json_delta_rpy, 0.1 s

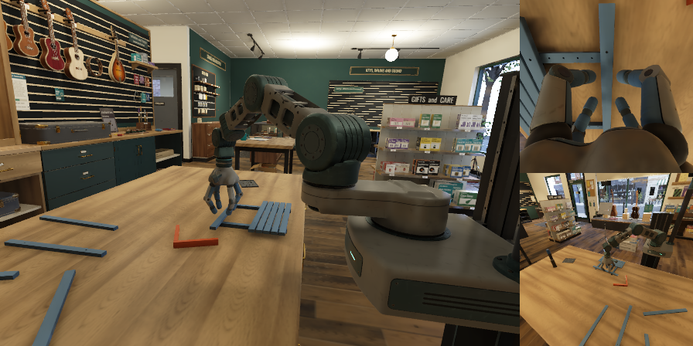R 561 -354 51, -1 0 -100, 70 -72 0, 55, tips 0 -37 157, 37 0 157, 0 38 158, -37 0 157. Base. Camera 277 583 398, 16 -96 -21, -99 -17 4

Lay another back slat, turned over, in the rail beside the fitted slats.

{"arm": {"position": {"x": -0.1, "y": 0.3, "z": -4.4}}}
